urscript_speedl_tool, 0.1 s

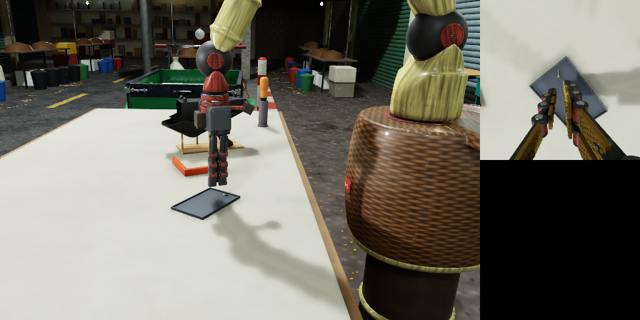R -54 340 898, 1 100 1, 34 1 -94, 12. Base. Camera 400, 0 31 95, 100 -1 0

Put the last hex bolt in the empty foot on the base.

speedl(in_tool([0.000, 0.000, 0.000, 0.00, 0.00, 0.00]), a=5)
rq_move(232)
set_base([0.000, 0.000, 0.00])
